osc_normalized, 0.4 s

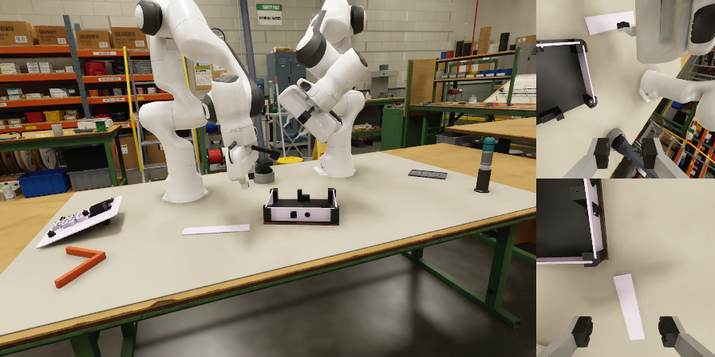R 480 -191 926, -1 14 -99, 87 -49 -8, 62. L 408 -20 1045, -35 -61 -71, -36 -61 71, 29. Camera 1278 -384 1172, -91 29 -29, 32 95 -5

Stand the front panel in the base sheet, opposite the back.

[-0.131, -0.113, -0.323, -0.186, -0.045, 0.312, -0.55, 0.000, 0.000, 0.000, 0.000, 0.000, 0.000, 0.25]
